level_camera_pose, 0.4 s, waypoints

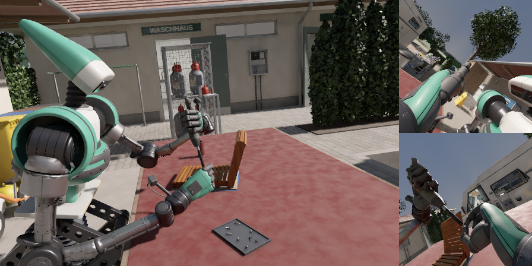R -11 339 899, 27 3 96, 80 -56 -21, 0, tips 18 41 106, 19 53 107, 7 45 63, -10 43 56, -22 42 51. L -102 157 921, -83 -7 -55, -53 37 76, 0, tips 67 -95 79, 22 -51 84, 5 -49 83, -12 -45 81, -30 -52 80. Base. Camera 481, -2 22 97, 100 9 0
R497585475527503596580444479000t500500500i500500500m500500500r500500500l500500500 L474539480417493445447537576000t500500500i500500500m500500500r500500500l500500500 B500500500

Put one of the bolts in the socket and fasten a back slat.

R498584475527503596580445479000t503517489i504484489l500500501 Lt498499500i500500497m500500497r500501497l500500499
